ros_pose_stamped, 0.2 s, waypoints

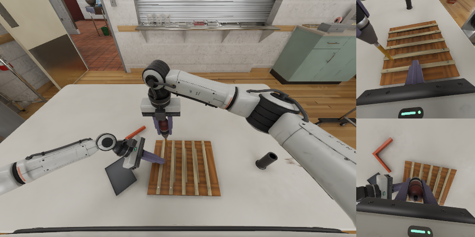R 451 57 179, 1 0 -100, 1 -100 0, 37. L 378 80 34, 0 -72 -70, -100 1 -1, 0. Base. Head 0 48. Camera 148 0 596, 67 0 -74, 0 -100 0
right_pose: {position: {x: 0.4505, y: 0.0567, z: 0.1792}, orientation: {x: -1.000, y: -0.003, z: -0.005, w: 0.001}}
right_gripper: {position: 0.0366}
left_pose: {position: {x: 0.3782, y: 0.0798, z: 0.0336}, orientation: {x: 0.646, y: -0.657, z: 0.277, w: 0.274}}
left_gripper: {position: 0.0000}
base: {forward: 0.0000, left: 0.0000, turn_left: 0.000}
head: {pan: -0.001, tilt: 0.838}

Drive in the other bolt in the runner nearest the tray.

right_pose: {position: {x: 0.4116, y: 0.0338, z: 0.1812}, orientation: {x: -1.000, y: -0.003, z: 0.000, w: -0.001}}
right_gripper: {position: 0.0000}
left_pose: {position: {x: 0.3763, y: 0.0813, z: 0.0265}, orientation: {x: 0.648, y: -0.658, z: 0.270, w: 0.271}}
